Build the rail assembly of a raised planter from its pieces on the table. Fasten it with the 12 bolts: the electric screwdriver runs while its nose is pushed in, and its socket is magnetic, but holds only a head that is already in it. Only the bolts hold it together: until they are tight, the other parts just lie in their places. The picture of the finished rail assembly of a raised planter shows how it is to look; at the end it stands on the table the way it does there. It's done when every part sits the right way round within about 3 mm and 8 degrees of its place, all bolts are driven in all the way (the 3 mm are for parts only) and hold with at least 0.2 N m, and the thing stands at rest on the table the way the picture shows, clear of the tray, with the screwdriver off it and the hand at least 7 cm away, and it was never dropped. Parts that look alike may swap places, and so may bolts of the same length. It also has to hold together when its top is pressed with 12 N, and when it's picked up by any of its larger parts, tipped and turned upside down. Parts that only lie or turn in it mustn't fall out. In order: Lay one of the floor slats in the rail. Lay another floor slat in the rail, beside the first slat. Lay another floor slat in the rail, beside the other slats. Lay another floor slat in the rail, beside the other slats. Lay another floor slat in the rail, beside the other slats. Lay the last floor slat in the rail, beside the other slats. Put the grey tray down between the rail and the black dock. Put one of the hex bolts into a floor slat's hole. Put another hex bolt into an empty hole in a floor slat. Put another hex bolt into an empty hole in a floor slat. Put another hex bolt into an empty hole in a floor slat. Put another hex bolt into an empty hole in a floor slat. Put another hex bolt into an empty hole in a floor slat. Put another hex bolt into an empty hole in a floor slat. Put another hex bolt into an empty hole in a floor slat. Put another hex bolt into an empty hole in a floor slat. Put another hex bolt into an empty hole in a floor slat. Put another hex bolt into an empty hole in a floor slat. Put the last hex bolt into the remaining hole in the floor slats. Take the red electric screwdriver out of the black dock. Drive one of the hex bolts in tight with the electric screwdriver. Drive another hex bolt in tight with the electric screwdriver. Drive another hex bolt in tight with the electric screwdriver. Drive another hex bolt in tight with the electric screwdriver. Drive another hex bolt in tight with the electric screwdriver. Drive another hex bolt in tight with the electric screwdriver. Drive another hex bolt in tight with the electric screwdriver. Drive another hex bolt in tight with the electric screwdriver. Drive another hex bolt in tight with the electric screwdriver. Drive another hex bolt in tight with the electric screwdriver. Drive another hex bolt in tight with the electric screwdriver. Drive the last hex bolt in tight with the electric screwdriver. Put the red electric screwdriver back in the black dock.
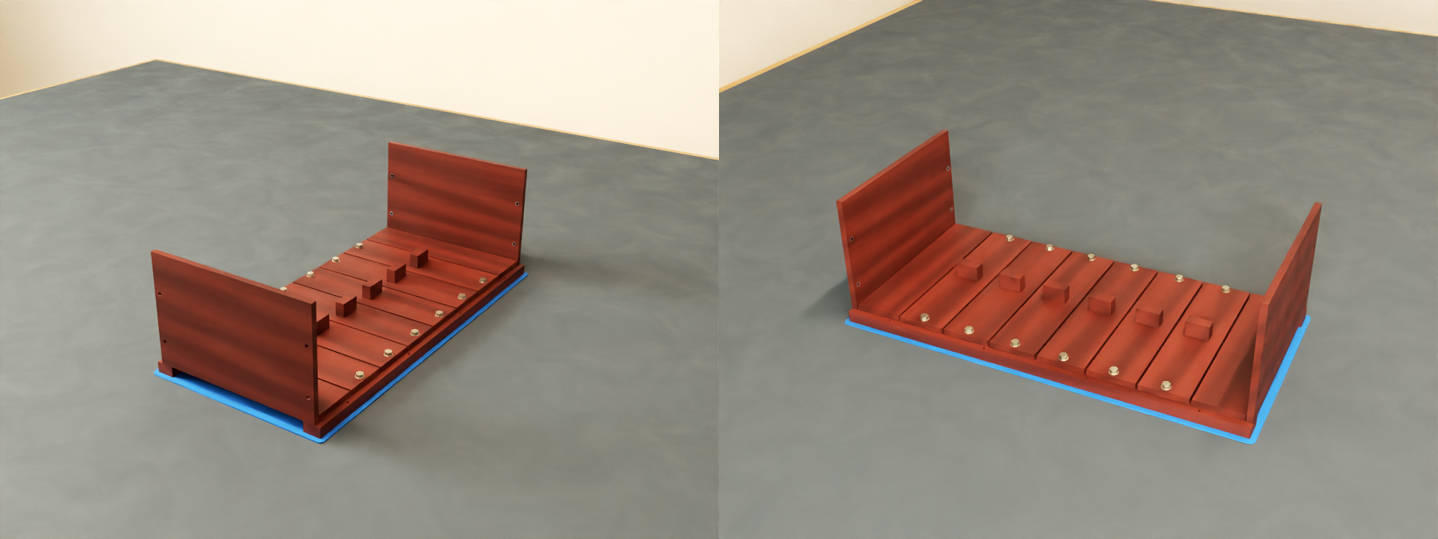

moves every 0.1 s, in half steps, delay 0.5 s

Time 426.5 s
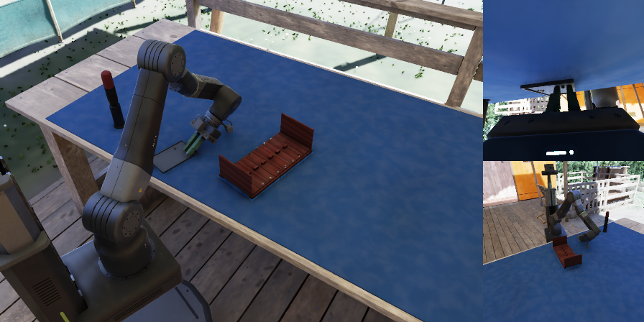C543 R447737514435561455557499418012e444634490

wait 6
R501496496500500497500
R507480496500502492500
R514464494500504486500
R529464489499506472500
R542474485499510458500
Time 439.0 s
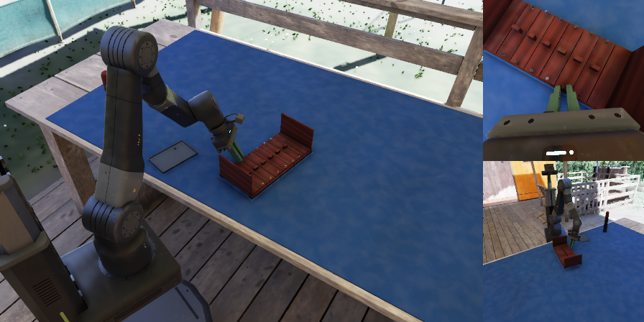C543 R494735502545588489478499402011e432612463

R441496518539524523500
R441496518537524525500
R440496520536524526500
R440498520536526529500
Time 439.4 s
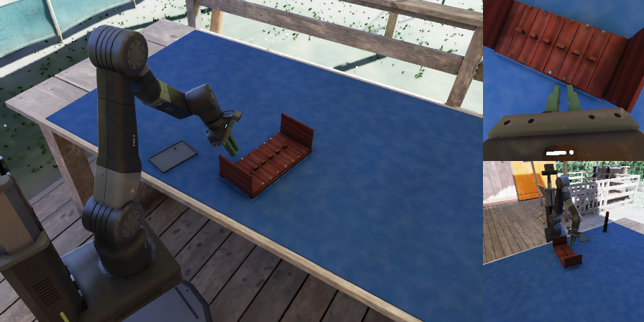C543 R489728504539592499469512406016e427608455

R440496517535526530500
R441496515533524532500
R440496517532522533500
R440496517530522535500
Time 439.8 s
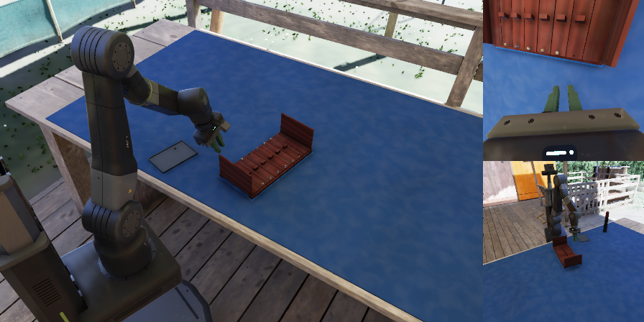C543 R476727508525595520449531420016e422605446

R440492517531522538500
R442492517531520538500
R442494517528518538500
R442496517526516539500
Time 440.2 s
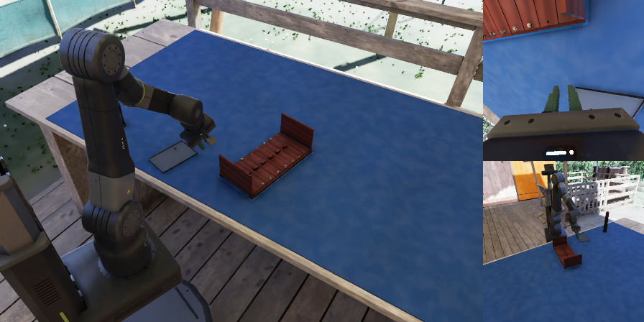C543 R463727512511590541427536441016e419603440

R445506514524514539500
R454516511522512535500
R472524509516508524500
R487528505507504513500
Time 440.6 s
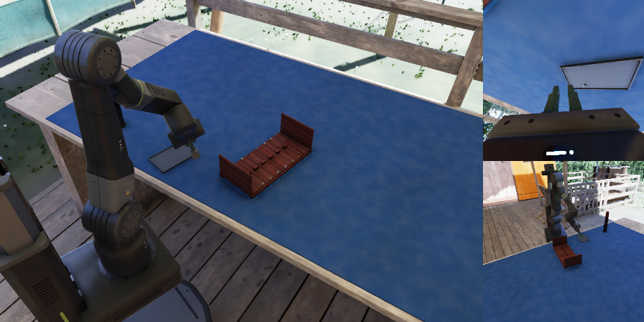C543 R450726516497580560411525462016e418602437

R493520502503500506500
hold
hold
hold
